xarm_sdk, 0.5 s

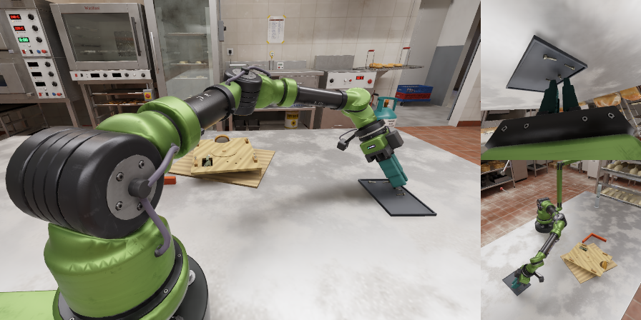R 289 -523 32, -43 -45 -79, 72 -69 0, 13. Camera -174 -122 314, 90 -2 -43, -3 -100 -1
arm.set_servo_cartesian([288.8, -523.2, 31.8, 179.8, 38.2, 46.0])
arm.set_gripper_position(117)

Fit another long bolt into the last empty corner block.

arm.set_servo_cartesian([289.2, -523.6, 23.7, 179.8, 38.2, 46.0])
